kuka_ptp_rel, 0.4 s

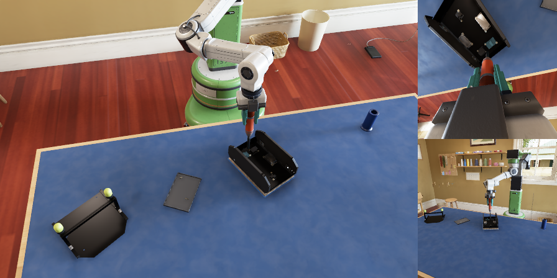R joints 59 66 -84 106 67 -98 49, 854 -115 945, 5 4 -100, -10 -99 -4, 30. Torso joints 460. Base. Camera 1664 -425 1819, -65 13 -75, 19 98 0

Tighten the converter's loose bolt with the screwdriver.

PTP_REL {A1 0.09, A2 -0.63, A3 -0.49, A4 0.06, A5 -0.76, A6 0.51, A7 0.00}
GRIP(0.0)
